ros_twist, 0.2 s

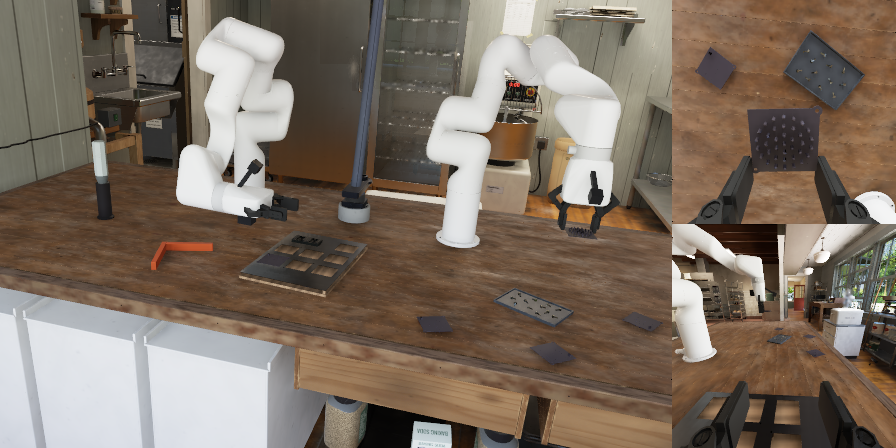R 435 -72 158, 2 100 -4, 100 -2 -1, 69. L 306 604 181, 7 0 -100, 8 -100 0, 61. Camera 1652 373 604, -91 -24 -35, -27 96 5

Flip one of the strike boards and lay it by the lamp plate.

right_twist: {linear: {x: -0.012, y: 0.041, z: 0.020}, angular: {x: 0.32, y: -0.02, z: 0.01}}
right_gripper: {position: 0.069}
left_twist: {linear: {x: 0.110, y: -0.110, z: 0.071}, angular: {x: -0.01, y: -0.12, z: -0.69}}
left_gripper: {position: 0.052}
